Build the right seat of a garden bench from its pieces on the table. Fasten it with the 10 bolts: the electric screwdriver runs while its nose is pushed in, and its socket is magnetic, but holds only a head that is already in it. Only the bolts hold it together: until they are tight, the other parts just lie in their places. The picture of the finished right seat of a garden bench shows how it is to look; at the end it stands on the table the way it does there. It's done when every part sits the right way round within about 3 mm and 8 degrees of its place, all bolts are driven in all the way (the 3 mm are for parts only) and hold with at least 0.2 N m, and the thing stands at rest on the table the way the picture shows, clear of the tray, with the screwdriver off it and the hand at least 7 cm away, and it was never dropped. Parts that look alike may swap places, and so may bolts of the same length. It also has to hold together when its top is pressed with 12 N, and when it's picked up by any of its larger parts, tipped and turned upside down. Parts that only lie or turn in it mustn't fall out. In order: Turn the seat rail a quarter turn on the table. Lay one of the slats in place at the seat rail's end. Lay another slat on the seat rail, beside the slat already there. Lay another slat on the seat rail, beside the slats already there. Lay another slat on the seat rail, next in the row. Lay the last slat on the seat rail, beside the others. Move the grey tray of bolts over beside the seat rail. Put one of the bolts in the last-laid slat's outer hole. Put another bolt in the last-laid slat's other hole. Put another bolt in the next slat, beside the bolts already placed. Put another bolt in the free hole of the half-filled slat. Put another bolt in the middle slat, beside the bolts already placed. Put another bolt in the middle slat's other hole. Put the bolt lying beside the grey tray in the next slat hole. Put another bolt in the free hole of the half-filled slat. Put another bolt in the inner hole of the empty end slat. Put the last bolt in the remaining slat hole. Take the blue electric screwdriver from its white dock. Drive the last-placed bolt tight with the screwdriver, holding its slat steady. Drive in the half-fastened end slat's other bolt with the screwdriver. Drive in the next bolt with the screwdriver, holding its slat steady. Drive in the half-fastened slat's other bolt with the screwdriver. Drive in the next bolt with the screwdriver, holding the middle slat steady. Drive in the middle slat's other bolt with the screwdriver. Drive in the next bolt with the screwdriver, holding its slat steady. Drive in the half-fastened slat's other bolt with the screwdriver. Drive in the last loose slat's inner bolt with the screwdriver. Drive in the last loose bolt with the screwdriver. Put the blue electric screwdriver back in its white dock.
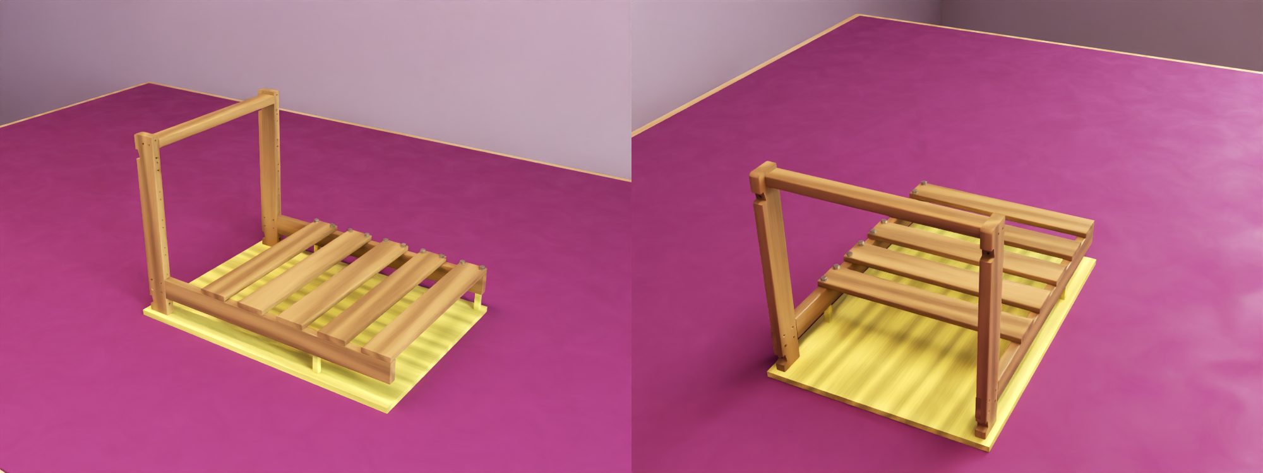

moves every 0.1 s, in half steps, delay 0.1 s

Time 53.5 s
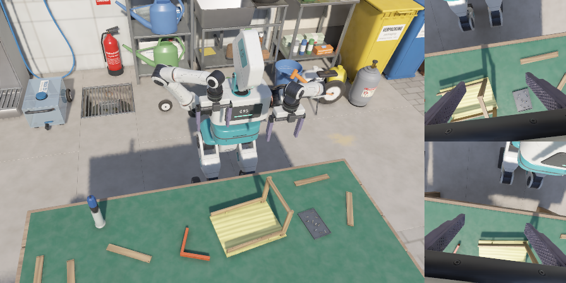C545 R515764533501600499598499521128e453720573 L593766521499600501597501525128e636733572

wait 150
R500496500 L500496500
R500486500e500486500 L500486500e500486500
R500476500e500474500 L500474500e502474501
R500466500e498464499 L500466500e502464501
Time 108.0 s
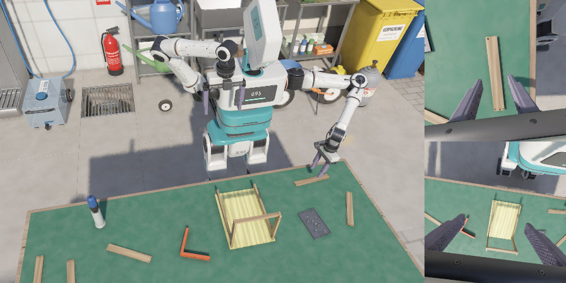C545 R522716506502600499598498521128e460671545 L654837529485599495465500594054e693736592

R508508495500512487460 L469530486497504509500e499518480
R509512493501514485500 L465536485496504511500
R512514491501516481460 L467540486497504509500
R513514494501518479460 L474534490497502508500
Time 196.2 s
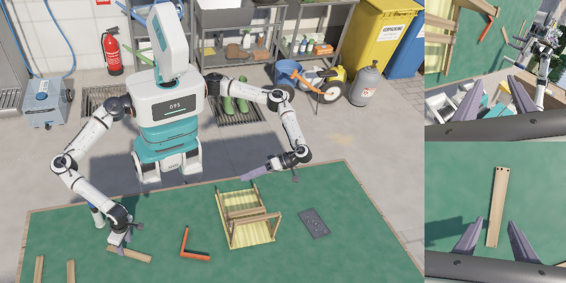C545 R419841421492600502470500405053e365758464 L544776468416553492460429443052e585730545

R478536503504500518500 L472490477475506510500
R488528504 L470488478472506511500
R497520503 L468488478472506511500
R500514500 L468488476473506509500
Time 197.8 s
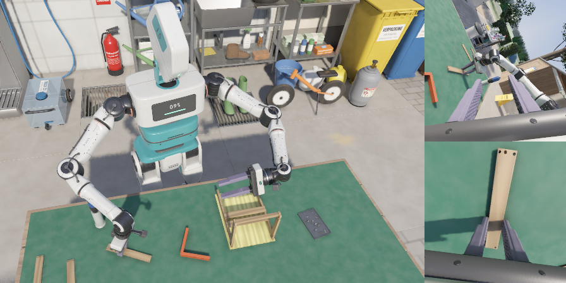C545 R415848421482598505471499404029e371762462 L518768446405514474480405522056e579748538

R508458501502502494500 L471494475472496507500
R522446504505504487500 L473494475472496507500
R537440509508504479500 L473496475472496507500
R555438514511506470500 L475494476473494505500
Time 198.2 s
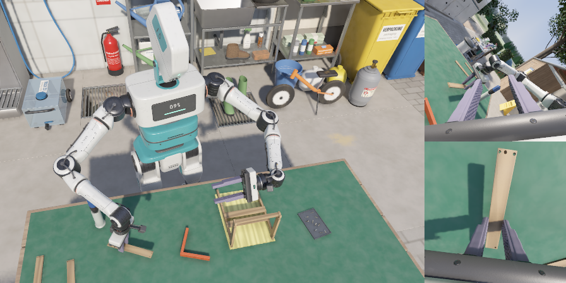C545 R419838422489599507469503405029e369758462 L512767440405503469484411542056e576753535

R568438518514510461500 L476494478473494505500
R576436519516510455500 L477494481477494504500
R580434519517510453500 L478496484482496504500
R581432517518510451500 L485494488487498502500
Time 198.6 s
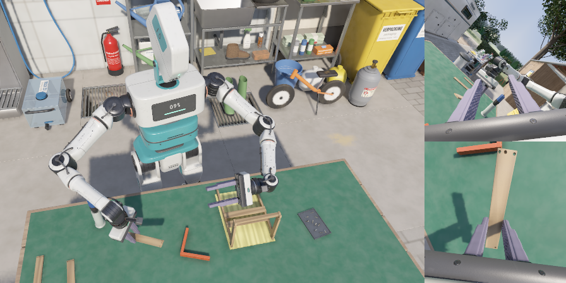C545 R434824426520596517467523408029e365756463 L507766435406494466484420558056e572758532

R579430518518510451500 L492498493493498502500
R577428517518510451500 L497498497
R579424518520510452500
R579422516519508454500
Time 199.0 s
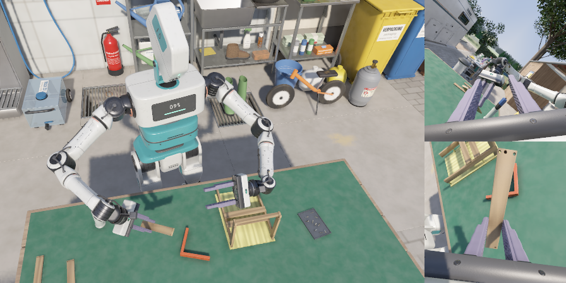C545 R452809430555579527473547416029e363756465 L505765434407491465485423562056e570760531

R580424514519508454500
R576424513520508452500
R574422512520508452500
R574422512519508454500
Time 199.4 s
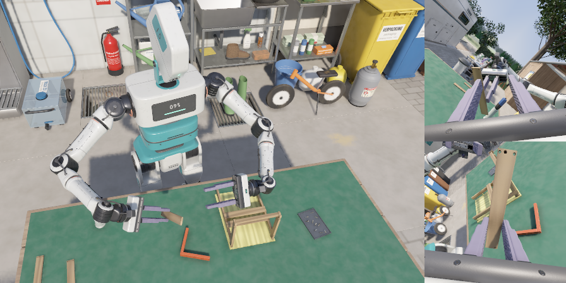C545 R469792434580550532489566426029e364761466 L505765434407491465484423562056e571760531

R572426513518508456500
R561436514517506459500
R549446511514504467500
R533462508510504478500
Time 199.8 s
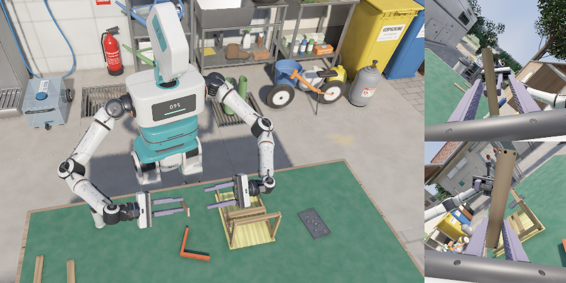C545 R484777437593518533508576435029e369769467 L505765434407491465484423562056e571760531

R519476507507502486500
R509488505
R502498501
hold
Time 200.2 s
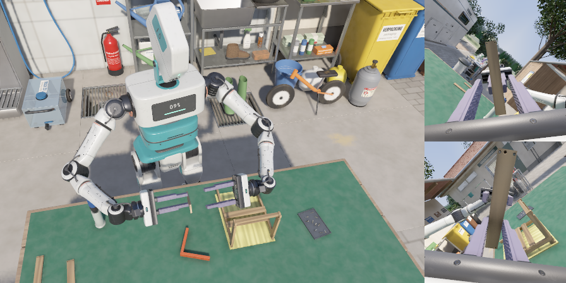C545 R488772438594508532515578439029e371773468 L505765434407491465484423562056e571760531

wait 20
L495500496
L489500494498500499500
L478498490
L468494488
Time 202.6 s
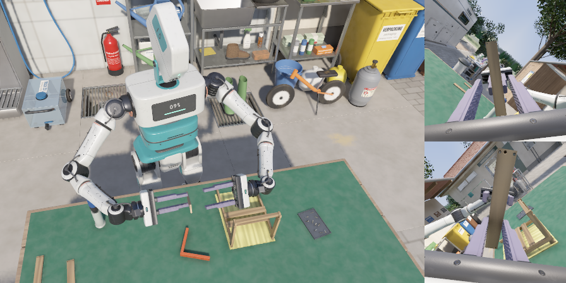C545 R488772438594508532514578439029e371773468 L504765433407491465484423562056e570760530

L461494486
L457498484
L459498483
L467498486
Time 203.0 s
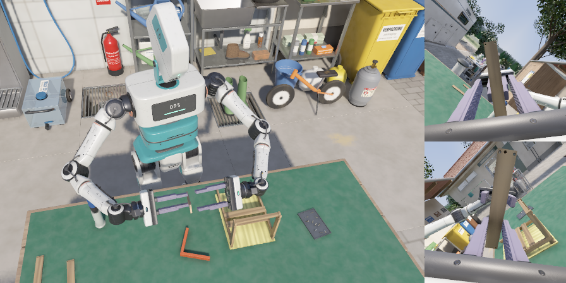C545 R488772438594508532514578439029e371773468 L496764430407491466484423562056e567760527

L476498491
L483498494
L487498495
L491500497
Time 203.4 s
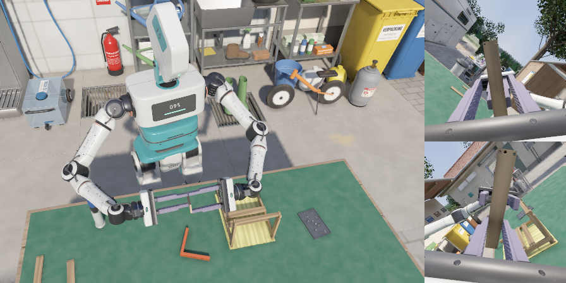C545 R488772438594508532514578439029e371773468 L490764428407491465484423562056e564761524

L496500499
hold
L500500500500500500460
L500500500500500500460
L500500500500500500460
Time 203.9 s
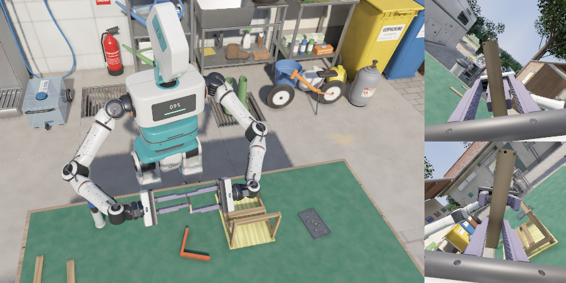C545 R488772438594508532514578439029e371773468 L489764427407491465484423562056e563761524

L500500500500500500460
L501500498500500500490
L503500499500500500490
L503502499500500500490
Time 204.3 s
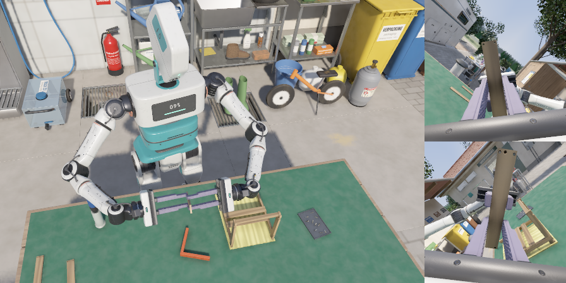C545 R488773438594508532514578439029e371773468 L489764427407491466484423562029e563761524

hold
hold
L500500500
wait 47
R499500502498500499523
hold
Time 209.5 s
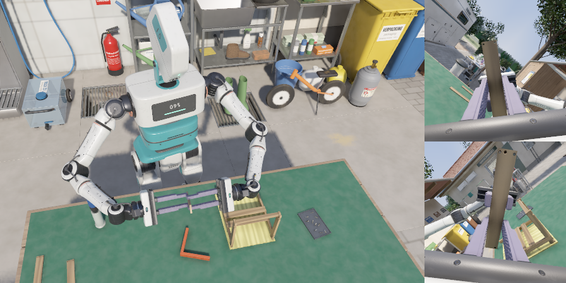C545 R488773438594508532514578439029e371773468 L489764427407491466485423562029e563761524

L501502498500498500500
hold
R500498500
R501500498
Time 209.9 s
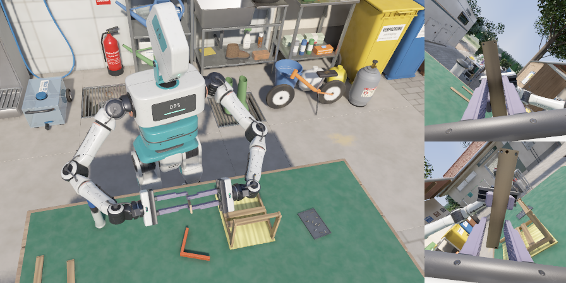C545 R488773438594508532514577438048e371773468 L489764427407491465484423562029e563761524

hold
L500498500
hold
hold
R496500499 L502500501
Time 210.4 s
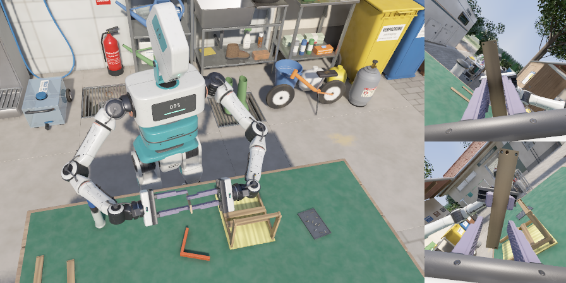C545 R488772438594508532514577438052e371773468 L489764427407491465484423562029e563761524

R488500498 L504500501
R477498494 L509500505
R464494489 L514500507
R451496482 L521506512499500497500
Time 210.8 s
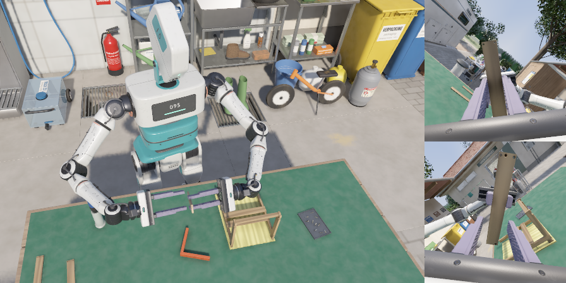C545 R484772437595508532514577438052e370772468 L490764428407491465484423562029e564761525

R438500477501500503500 L528516517497502490500
R431508473501504509505 L536528524494502481500
R429520468498506516500 L542536532492502469500
R428528463497508525500 L545546540491504461500
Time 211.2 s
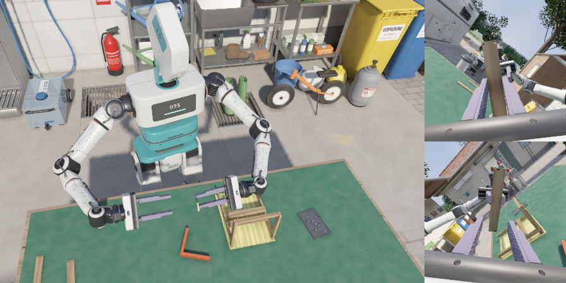C545 R470773431595513530509578438052e363768470 L497769432406500466476428565029e568760528

R427532461498512529500 L548556543489506454500e542454532
R426536458497514533497 L551560546489508449500
R422542457496514535500 L554562551488510447500
R420548456497514533500 L556566552489514449500
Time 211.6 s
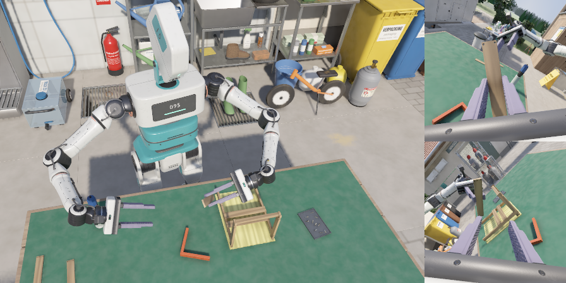C545 R453780422592535520485576436057e355760473 L508781442410531468456446572029e578751536

R420550456497516533507 L558570551491516450500
R420550456496518535500 L560570552491518448500
R421548454496518535500 L559570553493520449500
R419548454497518533500 L560570552495522449500
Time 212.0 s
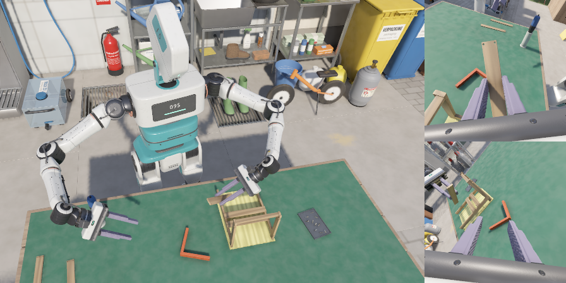C545 R435791412581558508459567438054e350753475 L522797454426562474449472581029e583743544

R418552455497518533500 L563570549497524450500
R420554458495518532500 L563570550498526452500e504472506
R420556458495518532500 L559570553500528453500
R420558458494520534500 L556568552502526454500
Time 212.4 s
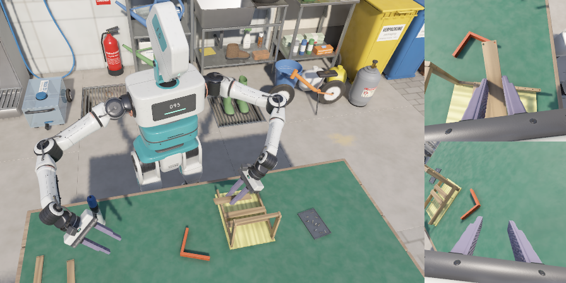C545 R417802403565576495436552444054e349749476 L536813466449585485459492591029e585737547

R420560456492520533500 L554566550504524459500
R418560457491520531500 L545562540503522467500
R414562460493520531500 L530558530504516476500
R412564462493520531500 L517550519504508484500
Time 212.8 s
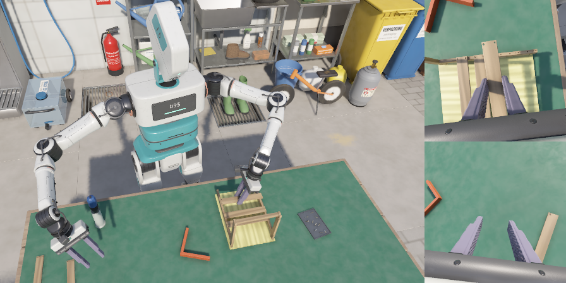C545 R399816394543589483418531453054e348749476 L547827476474596493475500597029e586736547

R416564457491520531500 L508538507500504494500
R425560460490520528500 L503528503
R436550466491518524500 L502518501500500500500
R451538476493512519500 L500508500
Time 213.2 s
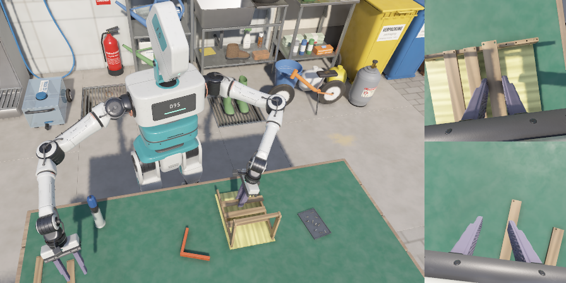C545 R381829385520594472407509465054e350751474 L549835477478597495478500597029e585738546

R468524482496508511500 L500502500
R484514492497506508500
hold
hold
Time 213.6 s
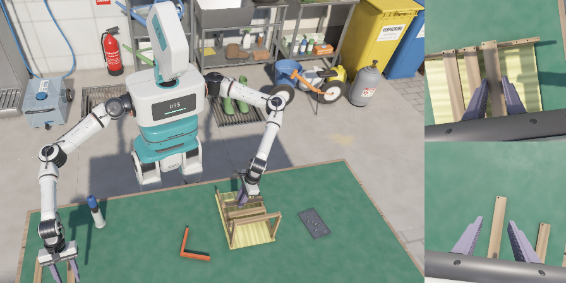C545 R375834382510595469405500470054e352754473 L548836477478597495478500597029e585739546

hold
R498500499
hold
hold
hold
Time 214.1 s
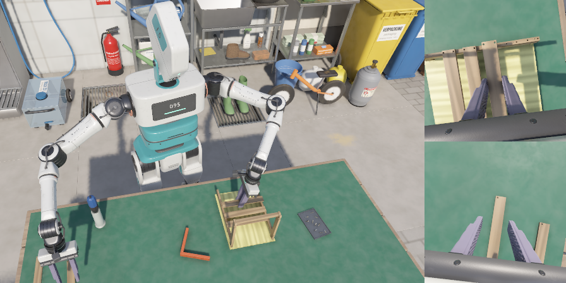C545 R375834382510594469405500470054e352753473 L549836477478597495477500597029e585739546

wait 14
L500502500500500500506
L498504499
L498506499
L500510500501500498500
L502510501
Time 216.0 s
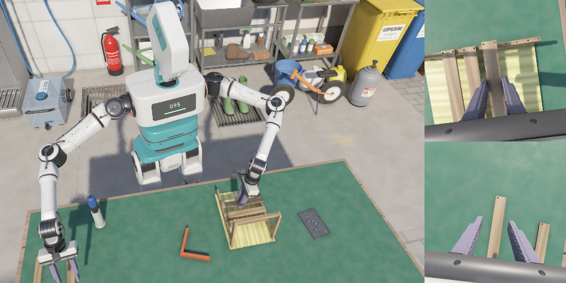C545 R375834382510594469405500470054e352753473 L548837477478597495477500597029e585739545

L500510500
L500510500
L500508500
L502506501
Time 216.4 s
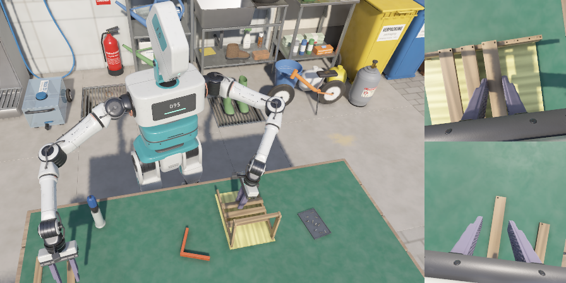C545 R375834382510594469405500470054e352753473 L549839477479598495477500597030e584740545

L501506503
L501506503
L500506500
L501506498
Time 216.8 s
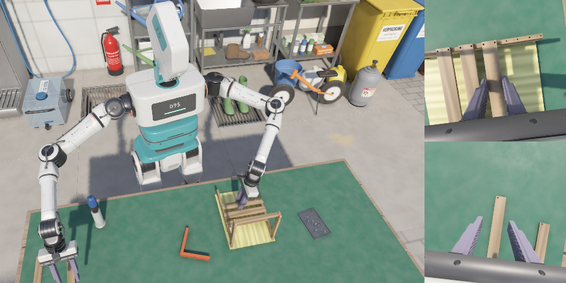C545 R375834382510594469405500470054e352753473 L549841478479598495477500597030e584741545

L501506498
L502508501
L500498500
hold
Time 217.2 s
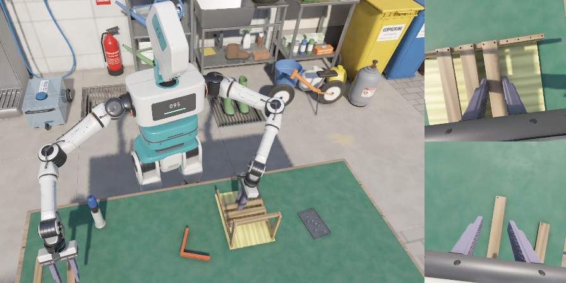C545 R375834382510594469405500470054e352753473 L548841477479598495477500597030e584741544

hold
hold
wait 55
L502498501500500500515
R498506499 L502498501500500500505
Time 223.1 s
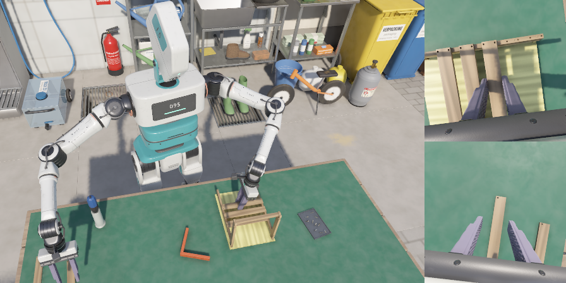C545 R375834382510594469405500470054e352753473 L549841477479598495477500597030e584741545

R499514497 L500498500
R498528495502500501500
R494542494
R496546494502502501500
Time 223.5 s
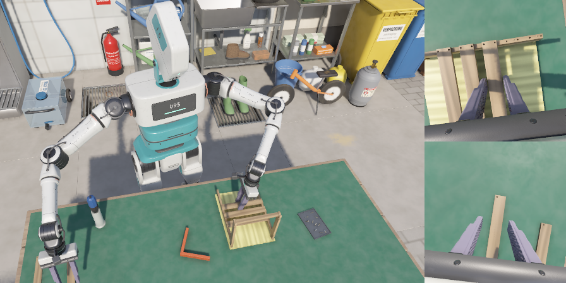C545 R374838381510595470405500470054e354755472 L549840478479598495477500597035e584741545

R498544495
R498534495 L500496500
R498526499 L500490500
R498518499 L499480502
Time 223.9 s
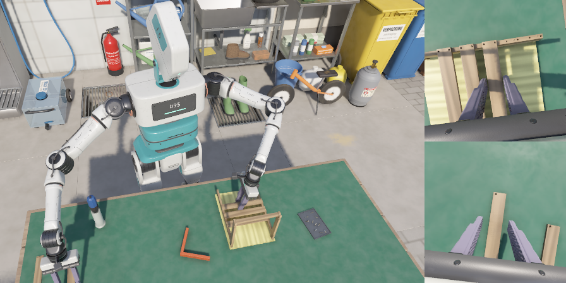C545 R373847380509595470404500471054e359760470 L549840477479598495478500597035e584741545

R498510499500500500460 L499472502
R500504500500500500460 L496462499499500502500
R500502500500500500460 L491452495498502506522
R500500500500500500460 L482450491496504511500
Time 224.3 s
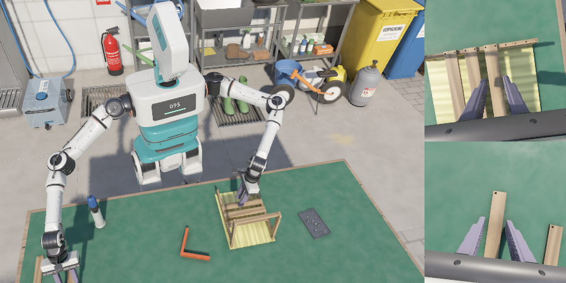C545 R373849380509595470404500471033e360761470 L548832477478597495477500597035e585738546

R500500500500500500490 L476452489494504517500
R500500500500500500490 L469454485492506521500
R500500500500500500490 L460454481490506522500
R500500500 L458454481490506522500
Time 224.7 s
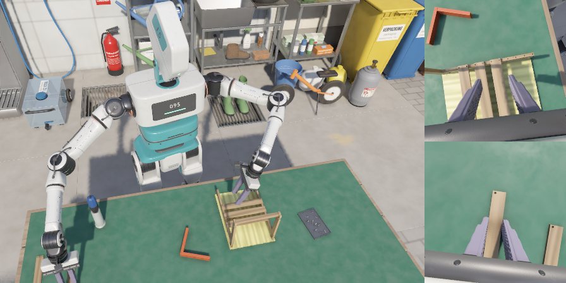C545 R373849380510595470404500471029e360761470 L542821474465593490481503598057e586736549

L460454481489506524500
R500494500 L460456481487506523500
R500488500 L461458479487506523500
R501476503 L463458480487506523500
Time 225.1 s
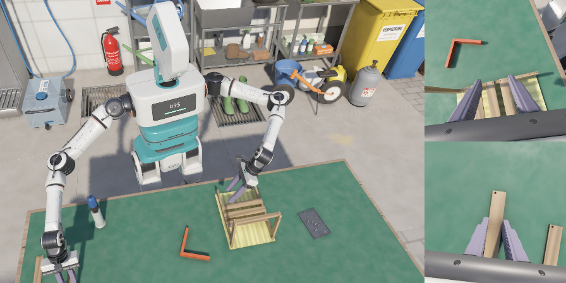C545 R373848380509595470404500471029e360761470 L532811470449585484485509598057e587738551

R505466504501502498500 L462460482487506523500e501506503
R517456511505504491500 L463462484487506523500
R534450519508508484500 L464464483487506523500
R552448527511512476500 L464466481487504523500
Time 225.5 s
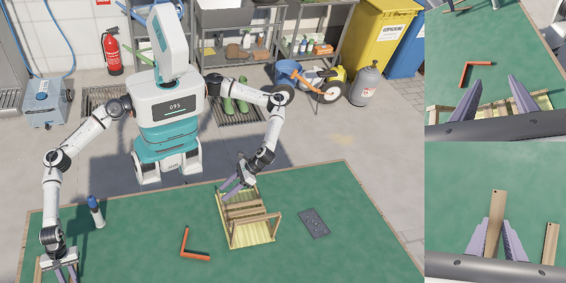C545 R376840382513595472404505473029e356758471 L524802466434573479487516598057e587740552

R565452537513516471500 L463468478485504522500
R579452541517520466500 L463472478485504522500
R587452549520520463500 L463476480485504522500
R591452548522518463500 L464478481485504522500
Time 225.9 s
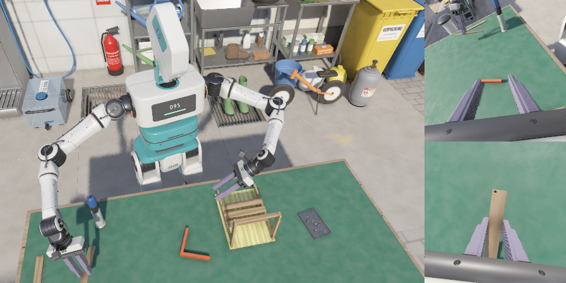C545 R392829390531593479405530489029e351754474 L516795461422558475487524596057e586745551

R591454548526518465500 L466480481485502522500
R591458548528518465500 L464482481485502522500
R589460549528518465500 L463482480485502522500
R587460549527516467500 L464486481485502522500
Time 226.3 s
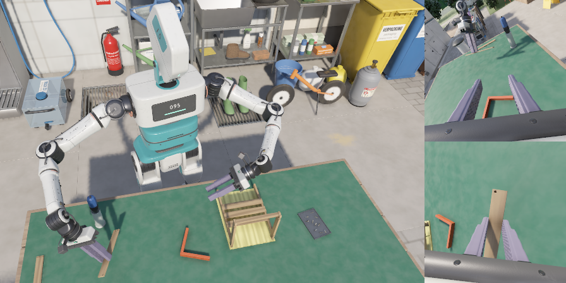C545 R412819401553584489416554510029e349753476 L508791456413541471484533593057e584752549

R587460547529514468500e503500499 L466488483484502522500
R590460545532514469500 L468492484484500522500
R589462547534514470500 L468494484485500522500
R587466549534512472500 L466496481485502522500
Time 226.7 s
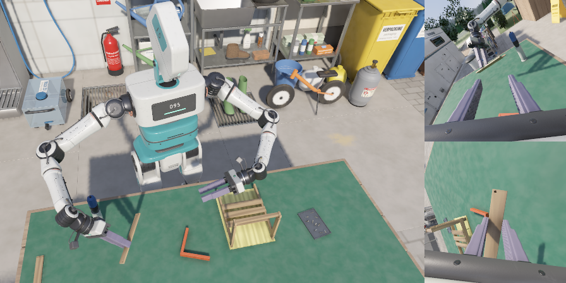C545 R432810412571571500433567534029e349753476 L500788452408522468479541589057e580761547

R586466550534510472500 L464494481484500522500
R585468552536508472500 L464496481484500520500
R583470552537508473500 L466498481484500520500
R578474550537506475500 L471500485487498519500
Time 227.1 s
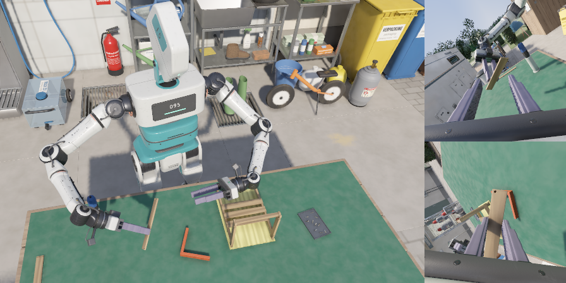C545 R451802423584553511451566557029e351757475 L492787448405503468473548584057e573772544

R576476549537504475500 L476500489489498517500
R570476542533502478500 L484500492491500512500
R562478535530502483500 L489502494495500507500
R546484525521500489500 L495500496
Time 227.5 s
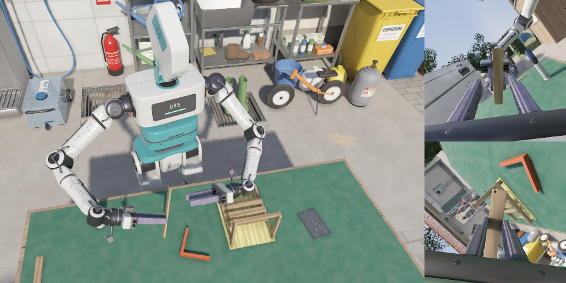C545 R467796433592533520464556575029e356764474 L488787446406490468467551580057e566779542

R528490517514500492500
R514494507
R506498502503500499500
hold
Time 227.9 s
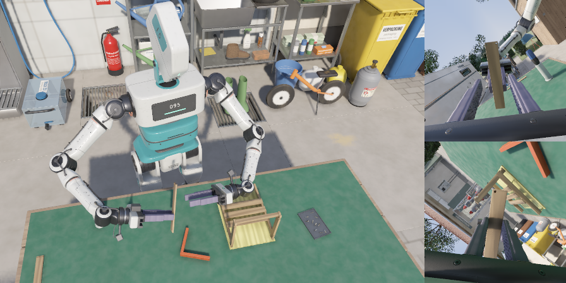C545 R473794436594526523467550580029e359767474 L487787445406489467466550580057e565780541

hold
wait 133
L496500499497500501500
L489498496496502505500
L479498494496508511500
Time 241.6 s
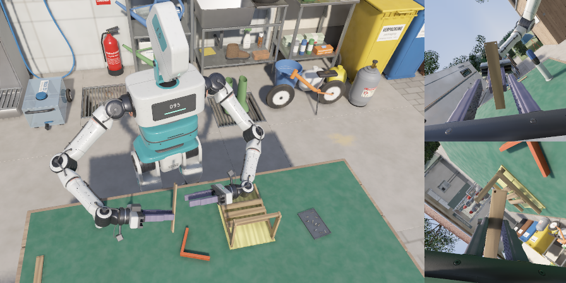C545 R473794436594526523467550580029e359767473 L487787445406488468466551579057e564780541

L466498488491512518500
L456496482490514522500
L455494484491514520500
L459492489493510514500
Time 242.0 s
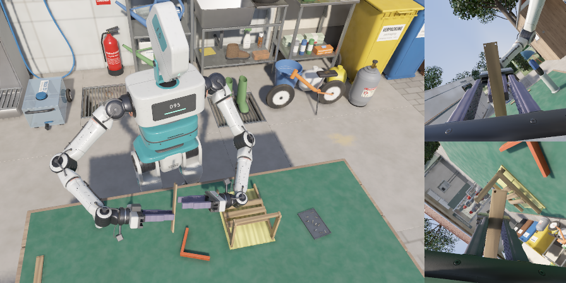C545 R473794436594526523467550580029e359767473 L479786442406473478467551579057e552783532

L469492493497504508500
L476494496
L486496497
L492498497500500500500
